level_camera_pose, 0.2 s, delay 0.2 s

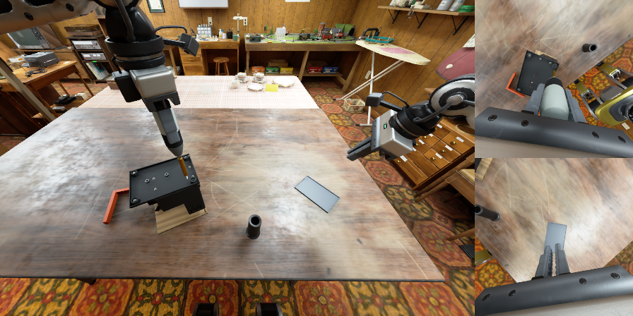R 326 312 316, -24 93 27, 47 -13 87, 8. L -138 191 261, 0 100 -1, 57 0 -82, 37. Base. Head 0 46. Camera 564, 0 72 70, 100 0 0
R581578329476593527547487587008 L466548315500600499557500418037 B500500500 E500500

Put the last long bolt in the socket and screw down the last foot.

R602571327511595530554469578009 L466547315500600499557500418027
